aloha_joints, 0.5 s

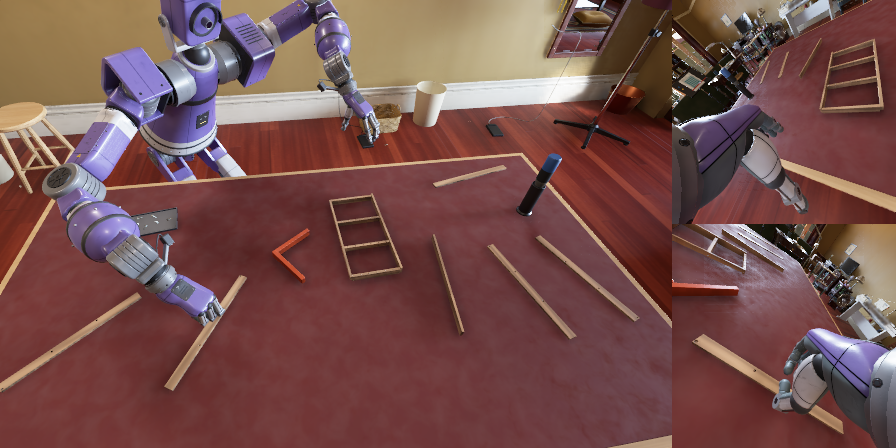R joints 79 66 -42 73 85 -56 -21, 587 -454 41, 0 0 -100, 96 29 0, 2, tips 17 33 104, 20 56 101, 6 44 72, -10 40 63. L joints -2 118 26 123 68 -46 65, 509 278 143, -1 0 -100, -100 1 1, 96, tips 15 12 123, 21 -106 124, 4 -106 125, -13 -107 122. Torso joints 324. Base. Camera 1064 -596 789, -40 55 -73, 80 60 2
[-0.034, 2.060, 0.453, 2.147, 1.181, -0.802, 1.129, 1.00, 0.015, 0.012, 0.123, 0.021, -0.106, 0.124, 0.004, -0.106, 0.125, -0.013, -0.107, 0.122, 1.383, 1.149, -0.741, 1.272, 1.482, -0.975, -0.365, 0.02, 0.017, 0.033, 0.104, 0.020, 0.056, 0.101, 0.006, 0.044, 0.072, -0.010, 0.040, 0.063, 0.324, 0.000, 0.000, 0.000]

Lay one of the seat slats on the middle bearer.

[-0.032, 2.060, 0.453, 2.146, 1.183, -0.803, 1.127, 1.00, 0.015, 0.012, 0.123, 0.021, -0.106, 0.124, 0.004, -0.106, 0.125, -0.013, -0.107, 0.122, 1.375, 1.081, -0.775, 1.124, 1.526, -0.911, -0.510, 0.19, 0.017, 0.024, 0.107, 0.017, 0.070, 0.107, 0.006, 0.044, 0.074, -0.010, 0.040, 0.066, 0.323, 0.000, 0.000, 0.000]
